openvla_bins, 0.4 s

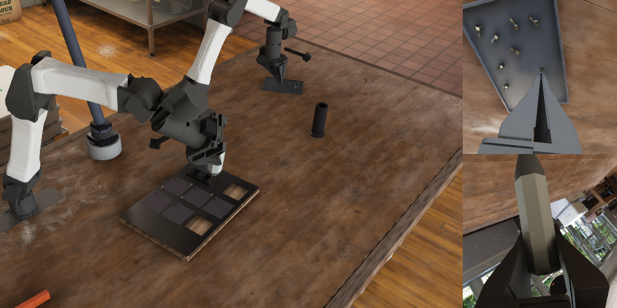R -33 4 1100, 73 32 61, 3 -90 44, 34. L 183 -271 1790, -3 81 58, -58 46 -68, 2. Camera 883, 4 -80 -60

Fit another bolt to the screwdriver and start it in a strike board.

121 90 135 117 114 84 81 126 133 90 104 160 146 0
